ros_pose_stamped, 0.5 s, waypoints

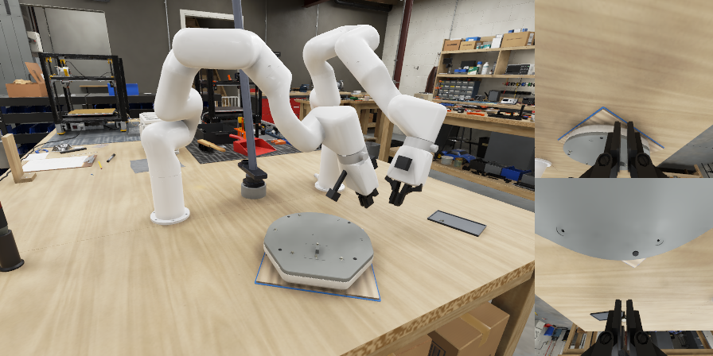R 423 168 124, 0 45 -89, -100 0 1, 6. L 441 277 116, 3 -33 -94, 98 18 -3, 8. Camera 978 -419 456, -84 41 -34, 43 90 2
right_pose: {position: {x: 0.4230, y: 0.1683, z: 0.1244}, orientation: {x: -0.686, y: 0.689, z: 0.167, w: 0.163}}
right_gripper: {position: 0.0060}
left_pose: {position: {x: 0.4408, y: 0.2770, z: 0.1163}, orientation: {x: 0.630, y: 0.759, z: -0.119, w: 0.117}}
left_gripper: {position: 0.0080}

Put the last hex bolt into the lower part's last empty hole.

right_pose: {position: {x: 0.3890, y: 0.1206, z: 0.0998}, orientation: {x: -0.703, y: 0.708, z: 0.050, w: 0.045}}
right_gripper: {position: 0.0035}
left_pose: {position: {x: 0.4479, y: 0.3251, z: 0.1035}, orientation: {x: 0.485, y: 0.864, z: -0.094, w: 0.092}}
left_gripper: {position: 0.0170}
